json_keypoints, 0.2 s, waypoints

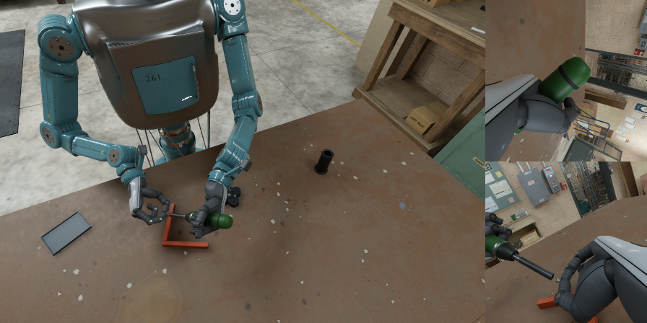R 533 -136 95, 64 66 -39, 73 -68 4, 0, tips 18 40 106, 20 52 108, 7 45 63. L 652 -104 227, 32 -85 42, -63 13 76, 0, tips 35 -64 102, 20 -38 67, 6 -38 66. Base. Camera 893 -102 744, -54 28 -79, 43 90 3
{"right": {"points": [456.9, -215.4, 141.7, 526.0, -128.9, 94.4, 540.6, -142.5, 95.2], "thumb": [18.1, 40.3, 105.6], "index": [20.0, 51.8, 108.1], "middle": [6.6, 44.7, 62.8]}, "left": {"points": [613.2, -2.2, 176.7, 645.7, -102.7, 234.4, 658.4, -105.4, 219.2], "thumb": [35.0, -64.1, 102.4], "index": [20.0, -37.8, 67.2], "middle": [5.7, -38.2, 65.6]}, "base": [0.0, 0.0, 0.000]}

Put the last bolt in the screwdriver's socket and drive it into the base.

{"right": {"points": [458.6, -214.6, 143.0, 526.6, -126.9, 96.2, 541.8, -140.7, 96.9], "thumb": [18.4, 44.3, 103.6], "index": [20.6, 46.1, 105.0], "middle": [6.6, 44.5, 63.0]}, "left": {"points": [613.3, -2.1, 177.7, 645.9, -103.0, 234.9, 658.5, -105.6, 219.6], "thumb": [34.4, -65.4, 101.8], "index": [21.8, -45.8, 58.3], "middle": [5.4, -47.8, 58.2]}, "base": [-0.1, -0.1, 0.000]}
